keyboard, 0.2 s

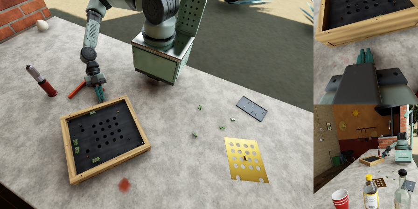R -251 624 433, 29 62 -73, -93 -1 -38, 6. Camera 644, 5 84 54, 100 -6 0

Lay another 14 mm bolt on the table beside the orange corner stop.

> f2 x6
